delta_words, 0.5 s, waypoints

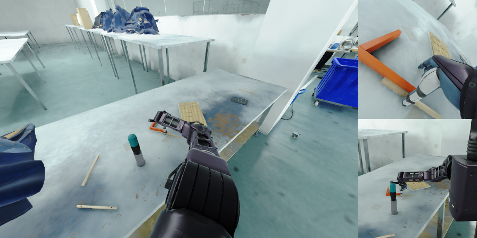R -79 597 623, 0 100 0, 33 0 95, 58, tips 13 -10 103, 13 84 105, 5 36 62, -8 34 55, -18 33 50. Base. Head -70 39. Camera 607, 0 63 78, 100 0 0

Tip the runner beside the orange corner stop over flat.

R up 4 away 2 tipaway 0 close 15t500508502i500502499m500500500r500500500l500500500 E500500
